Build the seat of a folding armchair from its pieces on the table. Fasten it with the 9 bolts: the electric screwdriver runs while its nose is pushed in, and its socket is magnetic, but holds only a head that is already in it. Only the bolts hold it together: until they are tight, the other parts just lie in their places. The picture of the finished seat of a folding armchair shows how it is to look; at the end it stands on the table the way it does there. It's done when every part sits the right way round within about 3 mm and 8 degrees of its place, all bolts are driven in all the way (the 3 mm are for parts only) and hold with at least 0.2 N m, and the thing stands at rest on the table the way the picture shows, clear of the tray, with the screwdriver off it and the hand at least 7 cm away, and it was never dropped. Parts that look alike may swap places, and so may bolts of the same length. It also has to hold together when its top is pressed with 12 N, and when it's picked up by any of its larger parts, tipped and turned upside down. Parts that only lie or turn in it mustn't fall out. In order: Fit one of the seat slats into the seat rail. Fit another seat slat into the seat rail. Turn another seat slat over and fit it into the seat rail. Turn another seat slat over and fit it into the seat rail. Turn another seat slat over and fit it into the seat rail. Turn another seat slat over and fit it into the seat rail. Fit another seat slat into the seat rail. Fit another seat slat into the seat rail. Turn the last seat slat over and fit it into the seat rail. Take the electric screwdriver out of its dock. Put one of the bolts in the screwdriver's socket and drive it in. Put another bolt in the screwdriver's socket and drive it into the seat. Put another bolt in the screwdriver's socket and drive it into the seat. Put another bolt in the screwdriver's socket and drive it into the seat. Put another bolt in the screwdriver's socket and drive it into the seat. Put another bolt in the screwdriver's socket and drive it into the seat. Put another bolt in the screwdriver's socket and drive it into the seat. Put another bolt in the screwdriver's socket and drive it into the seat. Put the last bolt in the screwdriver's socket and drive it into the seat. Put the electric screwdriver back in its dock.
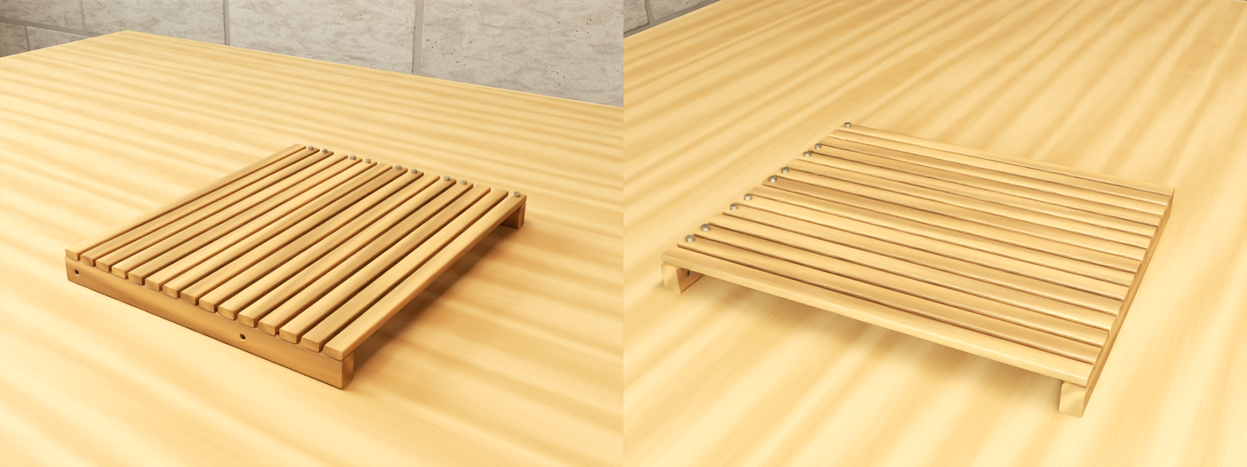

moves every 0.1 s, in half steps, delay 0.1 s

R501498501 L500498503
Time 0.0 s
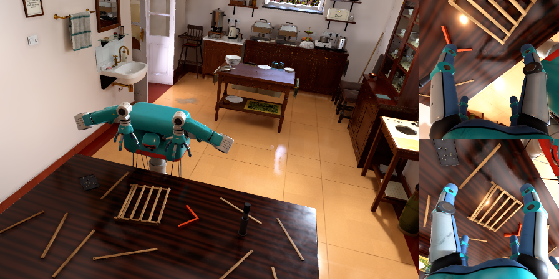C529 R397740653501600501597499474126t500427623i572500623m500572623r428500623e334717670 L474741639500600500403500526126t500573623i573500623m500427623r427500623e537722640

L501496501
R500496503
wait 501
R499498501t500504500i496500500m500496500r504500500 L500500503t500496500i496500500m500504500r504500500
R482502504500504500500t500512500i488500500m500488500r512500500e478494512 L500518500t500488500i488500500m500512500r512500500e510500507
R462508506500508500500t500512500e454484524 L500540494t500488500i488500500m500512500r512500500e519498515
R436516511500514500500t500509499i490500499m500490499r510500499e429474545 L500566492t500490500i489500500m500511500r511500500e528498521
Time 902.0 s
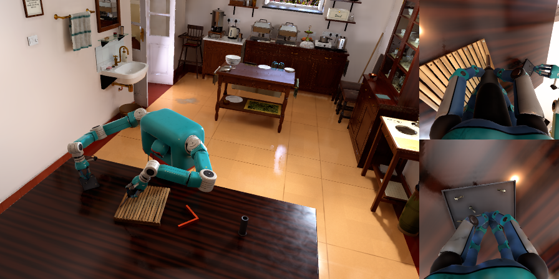C529 R329814663526596492475499403000t500494625i506500624m500505623r494500623e330774737 L415782595446584507419451467023t500519623i519500622m500484621r484500622e516751590

R498492504476424498500 L446488571473550512500i468496478m498531476r529496480
R497492506475424499500 L446488571473550512500i467496478m498531476r529496480
R497492506473424498500 L446488571471548511500i467496478m498531476r529496480
R497492506472424499500 L444490569470548512500i468496478m498531476r529496480
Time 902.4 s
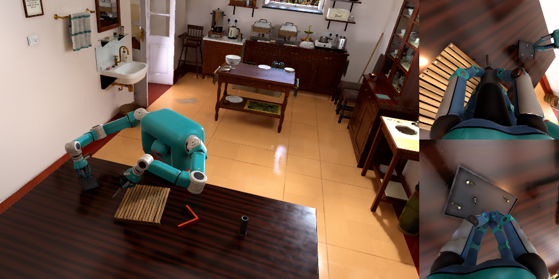C529 R329813663532594491531481407000t500494625i506500624m500505623r494500623e329773738 L402780610443581511419442510023t500519623i519500622m500484621r484500622e503754589

R497492506472426499500 L446490571471548513500i468496478m498531476r529496480
R497492506470426501500 L446488571471546513500i467496478m498531476r529496480
R498490504469426499500 L446488568470546515500i467496478m498531476r529496480
R497492506468426498500 L446486568470546515500i467496478m498531476r529496480
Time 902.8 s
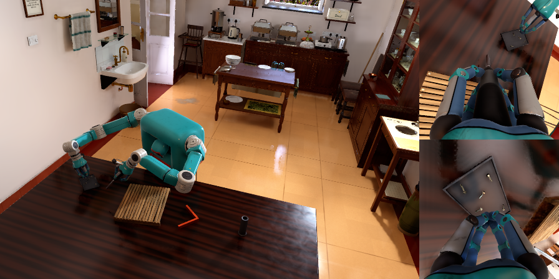C529 R328812664538592490574463444000t500494625i506500624m500505623r494500623e329773738 L389779625440579514435442550023t500519623i519500622m500484621r484500622e487755590

R497492506466428499500e497494503 L446486571470546515500i468496478m498531476r529496480
R497492506465428500500 L447486572470546515500i468496478m498531476r529496480
R497492506463428502500 L446488571468546516500i467496478m498531476r529496480
R498492504463430502500 L447490569467544517500i467496478m498531476r529496480
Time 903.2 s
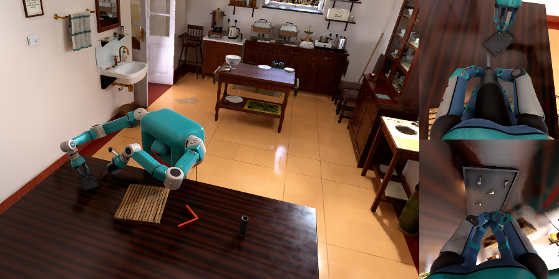C529 R327811665544589488590456500000t500494625i506500624m500505623r494500623e329772739 L377777640437576518464452580023t500519623i519500622m500484621r484500622e472753594

R498492504465434500500 L446490568468544516500i467496478m498531476r529496480
R498494504470448501500 L447494561473538515500i467496478m498531476r529496480
R500494503479464501500 L449504551477530513500i467496478m498531476r529496480
R500496503487480501500 L461514534486518508500i467496478m498531476r529496480
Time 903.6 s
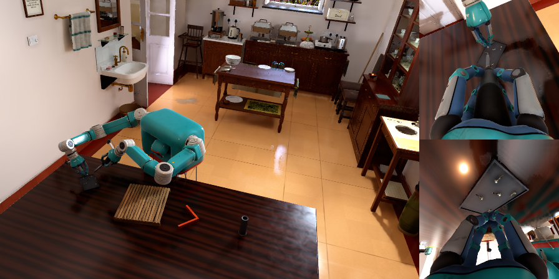C529 R326810666549586487580462547000t500494625i506500624m500505623r494500623e329772739 L365776654434573521496469595023t500519623i519500622m500484621r484500622e458751601

L473516518i467496478m498531476r529496480
L489510505i467496478m498531476r529496480
Li467496478m498531476r529496480
L501496501i467496478m498531476r529496480
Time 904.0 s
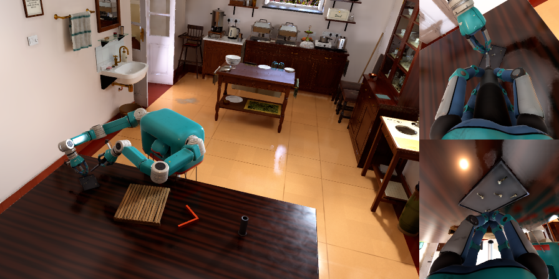C529 R326810666549586487577464553000t500494625i506500624m500505623r494500623e329773739 L359780657434572521502473596023t500519623i519500622m500484621r484500622e452753605

Li467496478m498531477r529496481
Li467496478m498531477r529496481
Li467496478m498531476r529496480
Li467496478m498531476r529496480
Li467496478m498531476r529496480
Li467496478m498531476r529496480
Li467496478m498531476r529496480
Li467496478m498531476r529496480
Li467496478m498531476r529496480
Li467496478m498531477r529496481
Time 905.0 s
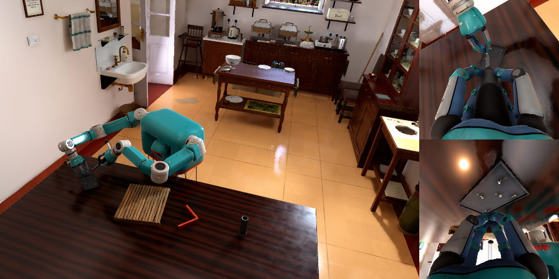C529 R326810666549586487577464553000t500494625i506500624m500505623r494500623e329773739 L359780657434572521502473596023t500519623i519500622m500484621r484500622e452753605

Li467496478m498531477r529496481
Li467496478m498531477r529496481
Li467496478m498531476r529496480
Li467496478m498531477r529496480
Li467496478m498531477r529496480
Li467496478m498531477r529496480
Li467496478m498531477r529496480
Li467496478m498531477r529496480
Li467496478m498531477r529496480
Li467496478m498531477r529496480
Li467496478m498531477r529496480
Li467496478m498531477r529496480
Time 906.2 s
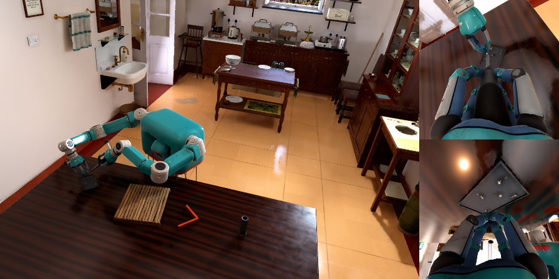C529 R326810666549586487577464553000t500494625i506500624m500505623r494500623e329773739 L359780657434572521502473596023t500519623i519500622m500484621r484500622e452753605

Li467496478m498531477r529496480
Li467496478m498531477r529496480
Li467496478m498531477r529496480
Li467496478m498531477r529496480
Li467496478m498531477r529496480
Li467496478m498531477r529496480
Lt500478487i467496478m498531477r529496480
Li467496478m498531477r529496480
Li467496478m498531477r529496480
Li467496478m498531477r529496480
Li467496478m498531477r529496480
L503496500497504500500i467496478m498531477r529496480
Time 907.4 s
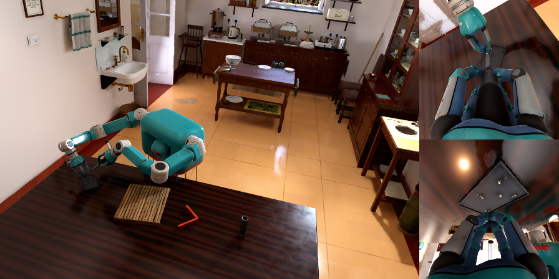C529 R326810666549586487577464553000t500494625i506500624m500505623r494500623e329773739 L359780657434572521502473596023t500519623i519500622m500484621r484500622e452753605

L503498497487514504500i467496478m498531477r529496480
L502500496477524508500i467496478m498531477r529496480
L502500496467534509500i467496478m498531477r529496480
L503500494464538509500i467496478m498531477r529496480
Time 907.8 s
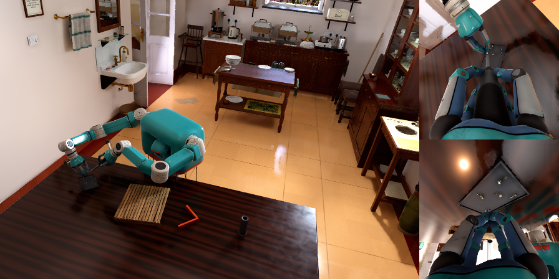C529 R326810666549586487577464553000t500494625i506500624m500505623r494500623e329773739 L359780657434572521509480597023t500519623i519500622m500484621r484500622e453752605

L503498494470532509500i467496478m498531477r529496480
L502498496479522506500i467496478m498531477r529496480
L501496499489512503500i467496478m498531477r529496480
Li467496478m498531477r529496480
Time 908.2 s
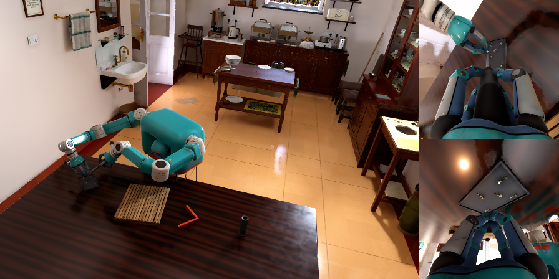C529 R326810666549586487577464553000t500494625i506500624m500505623r494500623e329773739 L359781655435573520535505594023t500519623i519500622m500484621r484500622e453749604

Li467496478m498531477r529496480
Li467496478m498531477r529496480
Li467496478m498531477r529496480
Li467496478m498531477r529496480
Li467496478m498531477r529496480
Li467496477m498531477r529496479
Li467496477m498531477r529496479
Li467496478m498531478r529496480
Li467496477m498531477r529496480
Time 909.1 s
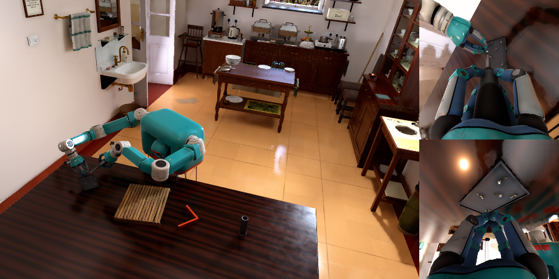C529 R326810666549586487577464553000t500494625i506500624m500505623r494500623e329773739 L359781655435573520536506593022t500519623i519500622m500484622r484500622e453749604

Li467496477m498531477r529496480
Li467496478m498531477r529496480
Li467496478m498531477r529496480
Li467496477m498531477r529496480
Li467496477m498531477r529496480
Li467496478m498531478r529496480
Li467496478m498530478r529496480
Li467496477m498530477r529496480
Li467496477m499531477r529496480
Li467496478m499531478r529496480
Li467496478m499530478r529496480
Li467496478m499530478r529496480
Li467496477m499530477r529496480
Li467496477m499530477r529496480
Li467496478m499530478r529496480
Li467496478m499530478r529496480
Li467496478m499530478r529496480
Li467496478m499530478r529496480
Li467496478m499530478r529496480
Li467496478m499530478r529496480
L498500504i467496478m499530478r529496480
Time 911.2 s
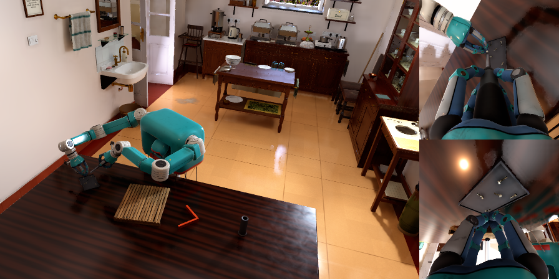C529 R326810666549586487577464553000t500494625i506500624m500505623r494500623e329773739 L359781655435573520536506593023t500519623i519500622m500484622r484500622e453749604

L487508510i467496478m499530478r529496480
L478514515i467496478m499530478r529496480
L476516515i467496478m499530478r529496480
L480514511i467496478m499530478r529496480
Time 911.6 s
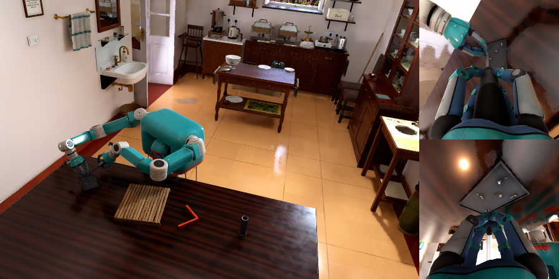C529 R326810666549586487577464553000t500494625i506500624m500505623r494500623e329773739 L356784657435573521536506593023t500519623i519500622m500484622r484500622e451750606

L491506505i467496478m499530478r529496480
Li467496478m499530478r529496480
Li467496478m499530478r529496480
Li467496478m499530478r529496480
Li467496478m499530478r529496480
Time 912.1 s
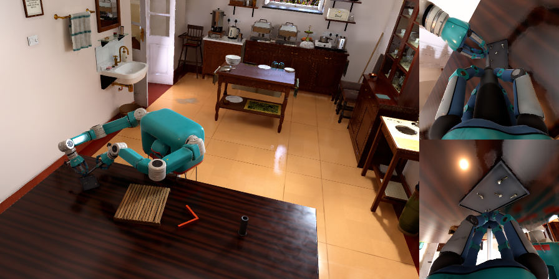C529 R326810666549586487577464553000t500494625i506500624m500505623r494500623e329773739 L354786658435573520536506593023t500519623i519500622m500484622r484500622e449751608

Li467496477m499530478r529496480
Li467496477m499530478r529496480
Li467496478m499530478r529496480
Li467496478m499530478r529496480
Li467496477m499530478r529496480
Li467496477m499530478r529496480
Li467496477m499530478r529496480
Li467496478m499530478r529496480
Li467496478m499530478r529496480
Li467496477m499530478r529496480
Li467496477m499530478r529496480
Li467496477m499530478r529496480
Li467496478m499530478r529496480
Li467496478m499530478r529496480
Li467496477m499530478r529496480
Li467496477m499530478r529496480
Li467496477m499530478r529496480
Li467496478m499530478r529496480
Li467496478m499530478r529496480
L501498501i467496477m499530478r529496480
L500500500i467496477m499530478r529496480
L497500500i467496477m499530478r529496480
Li467496477m499530478r529496480
L500496503i467496477m499530478r529496480
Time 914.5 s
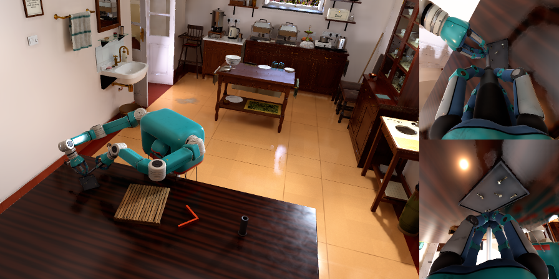C529 R326810666549586487577464553000t500494625i506500624m500505623r494500623e329773739 L353786658435573520536506593023t500519623i519500622m500484622r484500622e449752608

Li467496477m499530478r529496480
L501496501i467496477m499530478r529496480
Li467496477m499530478r529496480
Li467496477m499530478r529496480
Li467496477m499530478r529496480
Li467496477m499530478r529496480
Li467496477m499530478r529496480
Li467496477m499530478r529496480
Li467496477m499530478r529496480
L501496501i467496477m499530478r529496480
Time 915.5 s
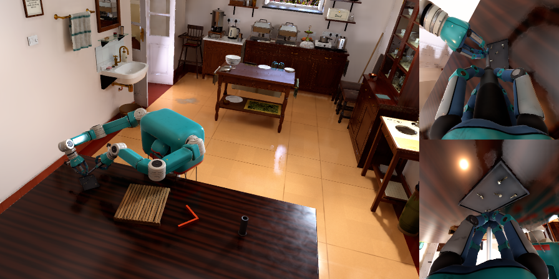C529 R326810666549586487577464553000t500494625i506500624m500505623r494500623e329773739 L353786658435573520536506593023t500519623i519500622m500484622r484500622e448752608

Li467496477m499530478r529496480
Li467496477m499530478r529496480
L500496500i467496477m499530478r529496480
Li467496477m499530478r529496480
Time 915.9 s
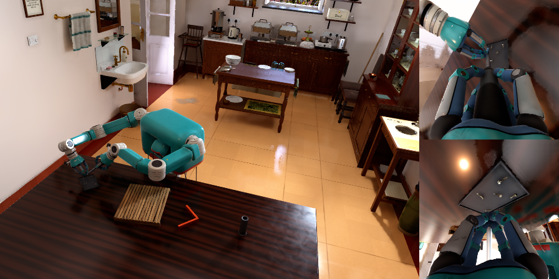C529 R326810666549586487577464553000t500494625i506500624m500505623r494500623e329773739 L353786658435573520536506593023t500519623i519500622m500484622r484500622e448752608

L501498501i467496477m499530478r529496480
Li467496477m499530478r529496480
Li467496477m499530478r529496480
L503496503i467496477m499530478r529496480
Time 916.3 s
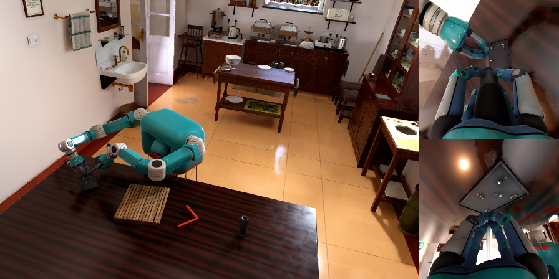C529 R326810666549586487577464553000t500494625i506500624m500505623r494500623e329773739 L353787658435573520536506593023t500519623i519500622m500484622r484500622e448752608

Li467496477m499530478r529496480
L501494501i467496477r529496480
Li467496477r529496480
L500496500i467496478r529496480
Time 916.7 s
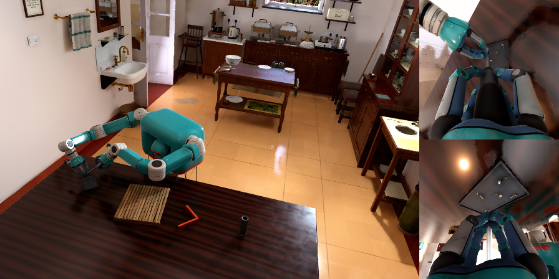C529 R326810666549586487577464553000t500494625i506500624m500505623r494500623e329773739 L353787658435573520536506593023t500519623i519500622m500484622r484500622e448752608

Li467496478r529496480
L503498500i467496478r529496480
Li467496478r529496480
Li467496477r529496480
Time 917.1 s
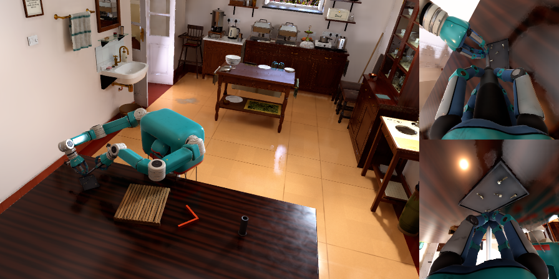C529 R326810666549586487577464553000t500494625i506500624m500506623r494500623e329773739 L353787658435573520536506593022t500519623i519500622m500484622r484500622e448752608

L503498503i467496477r529496480
Li467496478r529496480
L500496503i467496478r529496480
Li467496478r529496480
Li467496478r529496480
L500496503i467496478r529496480
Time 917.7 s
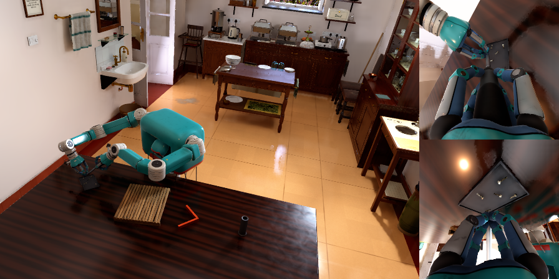C529 R326810666549586487577464553000t500494625i506500624m500506623r494500623e329773739 L353787658435573520536506593023t500519623i519500622m500484622r484500622e448752608

Li467496478r529496480
Li467496478r529496480
Li467496478r529496480
Li467496478r529496480
Li467496478r529496480
Li467496478r529496480
Li467496478r529496480
Rt500514492i482500489m500484490r516500490 Li467496478r529496480
Rt500512493i485500491m500487492r513500492 Li467496477r529496480
Rt500511494i487500493m500489494r511500494 Li467496477r529496480
R497500503t500510494i488500493m500490494r510500494 Li467496478r529496480
R493506504t500509495i489500494m500491495r509500495 Li467496478r529496480
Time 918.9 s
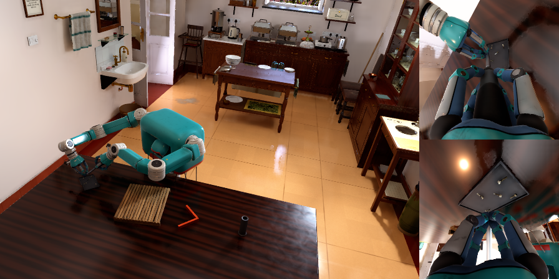C529 R326810666549586487577464553000t500494625i507500624m500506623r494500624e329773739 L352787658435573520536506593023t500519623i519500622m500484622r484500622e448752609

R487514507m500492495r508500495 Li467496477r529496480
R480520508t500509496i490500495m500492496r508500496 Li467496477r529496480
R477522508t500508496m500493496 Li467496477m500530479r529496480
R479520506r507500496 Li467496478r529496480
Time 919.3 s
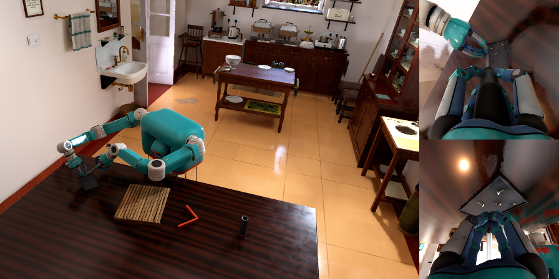C529 R323813667549586487577464553000t500494625i507500625m500506623r494500624e329773739 L352787658435573520536506593023t500519623i519500622m500484622r484500622e448752609

R487514504t500507496i491500496m500494497r507500497 Li467496478r529496480
R497504503 Li467496477r529496480
Li467496477r529496480
Ri491500495r507500496 Li467496477r529496480
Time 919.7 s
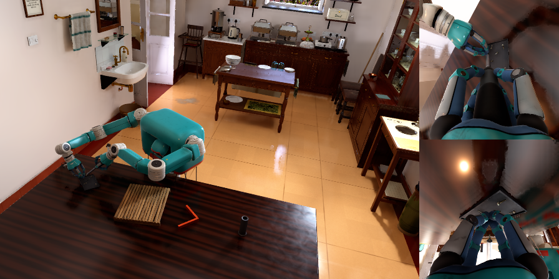C529 R320817667549586487577464553000t500494625i507500625m500506624r493500624e330774738 L352787658435573520536506593023t500519623i519500622m500484622r484500622e448752609

Li467496478r529496480
Li467496478r529496480
Li467496477r529496480
Li467496477r529496480
Li467496478r529496480
Li467496478r529496480
Li467496477r529496480
Li467496477r529496480
Li467496478r529496480
Li467496478r529496480
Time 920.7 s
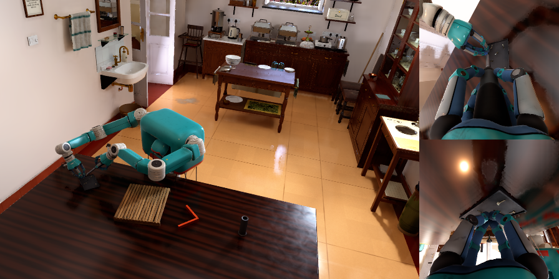C529 R320817667549586487577464553000t500494625i507500625m500506624r494500624e330774738 L352787658435573520536506593023t500519623i519500622m500484622r484500622e448752609

Li467496477r529496480
Li467496477r529496480
Li467496478r529496480
Li467496478r529496480
Li467496477r529496480
Li467496477r529496480
Li467496477r529496480
Li467496478r529496480
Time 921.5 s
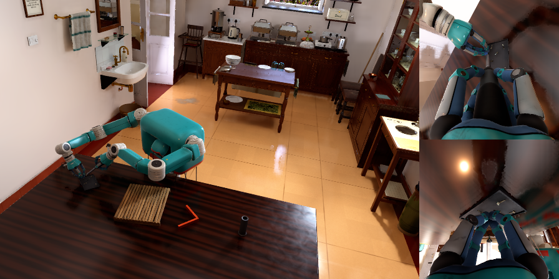C529 R320817667549586487577464553000t500494625i507500625m500506624r494500624e330774738 L352787658435573520536506593023t500519623i519500622m500484622r484500622e448752609

Li467496478r529496480
Li467496477r529496480
Li467496477r529496480
Li467496477r529496480
Li467496477r529496480
Li467496477r529496480
Li467496477r529496480
Li467496477r529496480
Li467496477r529496480
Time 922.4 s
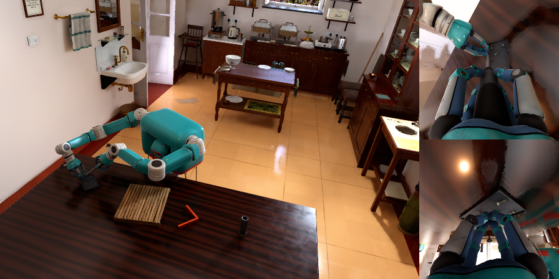C529 R320817667549586487577464553000t500494625i507500625m500506624r494500624e330774738 L352787658435573520536506593023t500519623i519500622m500484622r484500622e448752609

Li467496477r529496480
Li467496477r529496480
Li467496477r529496480
Li467496477r529496480
Li467496477r529496480
Li467496477r529496480
Li467496477r529496480
Li467496477r529496480
Li467496477r529496480
Li467496477r529496480
Li467496477r529496480
Li467496477r529496480
Li467496477r529496479
Li467496477r529496479
Li467496477r529496480
Li467496477r529496480
Li467496477r529496479
Li467496477r529496479
Li467496477r529496479
Li467496477r529496479
Li467496477r529496479
Li467496477r529496479
Li467496477m501529479r529496479
Li467496477m501529479r529496479
Li467496477m501529479r529496479
Li467496477m501529479r529496479
Li467496477m501529479r529496479
Li467496477m501529479r529496479
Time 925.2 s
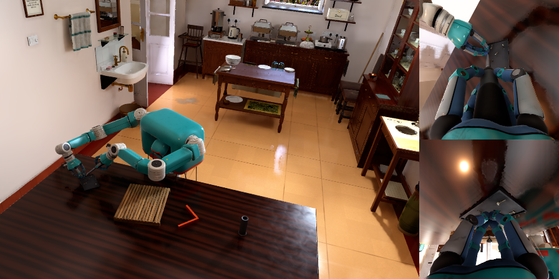C529 R320817667549586487577464553000t500494625i507500625m500506624r494500624e330774738 L352787658435573520536506593023t500519623i519500622m500484622r484500622e448752609

Li467496477m501529479r529496479
Li467496477m501529479r529496479
Li467496477m501529479r529496479
Li467496477m501529479r529496479
Li467496477m501529479r529496479
Li467496477m501529479r529496479
Li467496477m501529479r529496479
Li467496477m501529479r529496479
Li467496477m501529479r529496479
Li467496477m501529479r529496479
Li467496477m501529479r529496479
Li467496477m501529479r529496479
Li467496477m501529479r529496479
Li467496477m501529479r529496479
Li467496477m501529479r529496479
Li467496477m501529479r529496479
Li467496477m501529479r529496479
R501496501506506500500t500506497i492500496m500495497r506500497 L507496493506494497500i467496477m501529479r529496479
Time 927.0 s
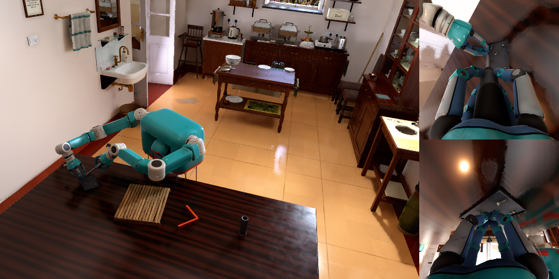C529 R320817667549586487577464553000t500494625i507500625m500506624r494500624e330774738 L352787658435573520536506593023t500519623i519500622m500484622r484500622e448752609

R501496504511520500500t500501497i498500497m500499498r501500498 L519494479512484492500i467496477m501529479r529496479
R504494507521538502500t500496498i503500498m500505499r496500499 L535492461520472484500i467496477m501529479r529496479
R505494511531556501500t500494499i505500499m500506500r494500500 L550488448529458475500i467496477m501529479r529496479
R508494512537568501500r495500500 L560488438533448471500i466496477m501529479r529496479
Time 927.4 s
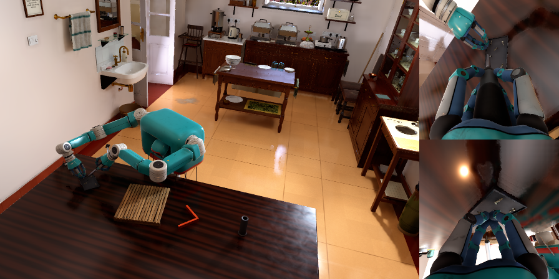C529 R320817668548587487582461543001t500492624i508500624m500507623r493500623e329774739 L355787655436575520528499596023t500519623i519500622m500484622r484500622e451752606

R508496512538574502500i503500500e491496520 L565488435535444470500i466496477m501529479r529496479e549486465
R507496513538576502500t500499500 L565488435535440470500i466496477m501529479r529496479
R507494513535576502500 L564488431532438470500i466496477m501529479r529496479
R508494512532576502500 L563488430529438470500i466496477m501529479r529496479
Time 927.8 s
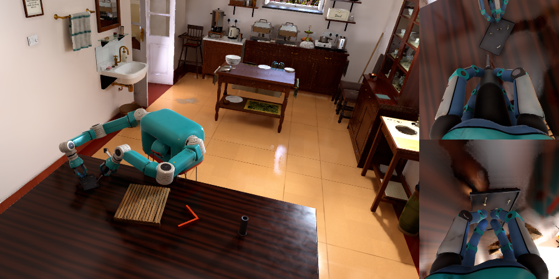C529 R321816670540591489590459486012t500487624i512500623m500512623r488500623e328773743 L368785641446583517487472595023t500519623i519500622m500484622r484500622e462750599

R507494513531578504500 L561488428528436471500i466496477m501529479r528496479
R508494512531580504500 L560488430523434472500i466496477m501529479r528496479
R508494512530580505500 L561488431521434472500i466496477m501529480r528496480
R508496514527580505500 L563486430519434474500i466496477m501529479r528496480
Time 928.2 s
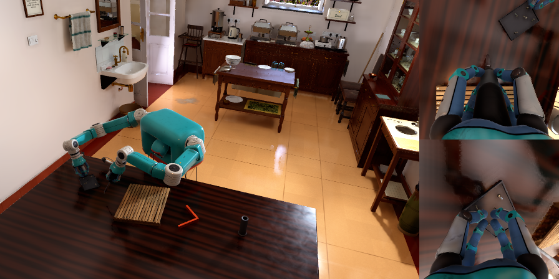C529 R323816673532594491560473425012t500487623i513500623m500512623r487500623e327774747 L384784624460591512434462565023t500519623i519500622m500484622r484500622e472747594

R508496514524582505500 L564486428518432475500i466496477m501529479r528496480
R508494512524582505500 L566486430515430475500i466496477m501529479r528496480
R508494512522582506500 L566488430513430476500i466496477m501529479r528496480
R508494512520582506500 L563490430511430476500i466496477m501529479r528496480
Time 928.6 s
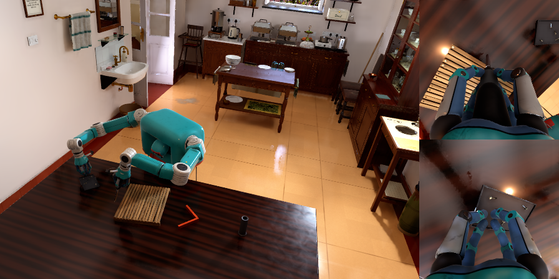C529 R324815675523597493506491401012t500487623i513500623m500512623r487500623e327774749 L398782608473596508406472517023t500519623i519500622m500484622r484500622e482743591

R508494512518582508500 L561492431508428476500i466496477m501529479r528496480
R507496513515582508500 L560490432505430479500i466496477m501529479r528496480
R508496514514584509500e498500510 L558490434503432480500i466496477m501529479r528496480
R508496514513584507500 L550488445500444483500i466496477m502529479r528497480
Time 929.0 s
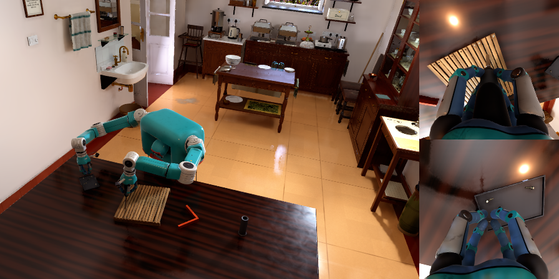C529 R325815678515599495448504415012t500487623i513500623m500512623r487500623e327775751 L411781592487599503407489464023t500519623i519500622m500484622r484500622e490740590

R508494512511584509500e498494507 L536490463499460487500i466496477m502529479r528497480
R508494512508582509500e494486508 L522492479499476493500i466496476m502529479r528497480
R507492510507578510500 L509492492499490499500i466496476m502529479r528497480
R507494510505568509500e497496503 L503494500i466496476m502529479r528497480
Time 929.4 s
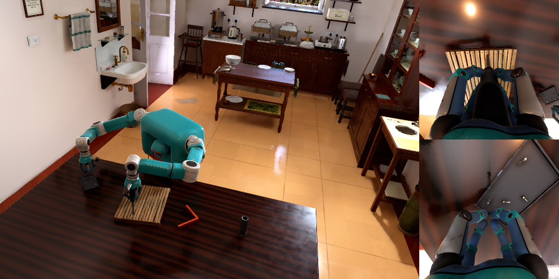C529 R326814680506600497408505462012t500487623i513500623m500512623r487500623e326774753 L420780583496600501423497436023t500520623i519500622m500484622r484500622e493737590

R507496507503550506500e496486504 Li466496476m502529479r528497480
R504496504501530504500 L501496501500500500500i466496476m502529479r528497480
Li466496476m502529479r528497480
R501498501 Li466496476m502529479r528497480
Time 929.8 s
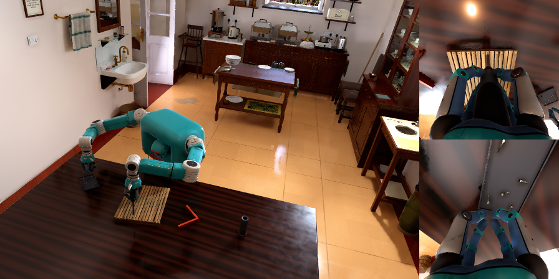C529 R327814682500600499400500500012t500487623i513500623m500512623r487500623e325772754 L420779583495600501424497435023t500520623i519500622m500484622r484500622e494737590

Li466496476m502529479r528497480
Li466496476m502529479r528497480
Li466496476m502529479r528497480
Li466496477m502529480r528497481
Li466496477m502529480r528497481
Lt500477486i466496476m502529479r528497480
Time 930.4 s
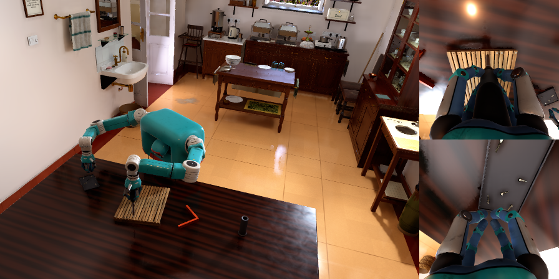C529 R327814682500600499400500500012t500487623i513500623m500512623r487500623e325772754 L420780583496600501424497436023t500520623i519500622m500484622r484500622e493737590

Li466496476m502529479r528497480
Li466496476m502529479r528497480
Li466496477m502529480r528497481
Li466496477m502529480r528497481
Li466496476m502529479r528497480
Li466496476m502529479r528497480
Li466496477m502529480r528497481
Li466496477m502529480r528497481
Li466496477m502529480r528497481
Li466496476m502529479r528497480
